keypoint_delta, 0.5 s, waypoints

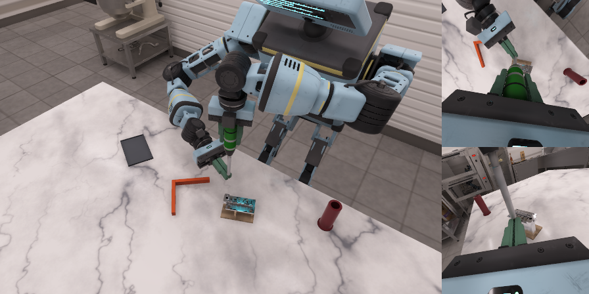R 25 699 565, 56 18 -81, -82 4 -56, 2. L 31 533 559, 0 100 1, 98 0 -22, 35. Base. Camera 798, 1 71 70, 100 -1 0

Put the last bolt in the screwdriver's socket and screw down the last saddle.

R500497500497504497504503502 L499500501463500520533500481 B500500500
